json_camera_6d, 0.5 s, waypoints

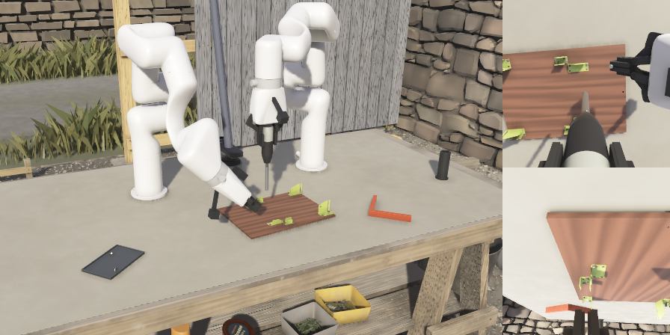R 3 106 1580, 64 56 53, -46 -29 84, 2. L 47 -90 1581, -1 93 36, -91 15 -40, 34. Camera 765, 1 -93 -36
{"right": {"position": [0.003, 0.106, 1.580], "rotation": [-0.622, 0.780, -0.072, -0.456, -0.285, 0.843], "gripper": 0.002}, "left": {"position": [0.047, -0.090, 1.581], "rotation": [0.424, 0.326, -0.845, -0.906, 0.145, -0.399], "gripper": 0.034}}

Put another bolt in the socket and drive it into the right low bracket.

{"right": {"position": [0.025, 0.100, 1.597], "rotation": [-0.643, 0.766, -0.022, -0.417, -0.325, 0.849], "gripper": 0.000}, "left": {"position": [0.047, -0.091, 1.581], "rotation": [0.425, 0.326, -0.845, -0.905, 0.144, -0.399], "gripper": 0.020}}
